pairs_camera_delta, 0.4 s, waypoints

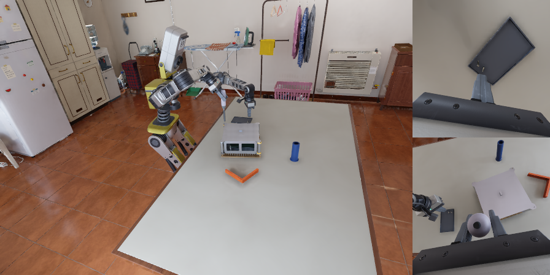R 118 -251 1502, 63 73 25, -29 52 -80, 35. L 324 -169 1789, 9 85 52, -11 -51 85, 0. Base. Camera 873, -9 -85 -52

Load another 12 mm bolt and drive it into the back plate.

R: position x=+0 y=+2 z=+1 grip=-20 | L: position x=+0 y=+0 z=+0 | base forward=+0 left=+0 turn_left=+0.0
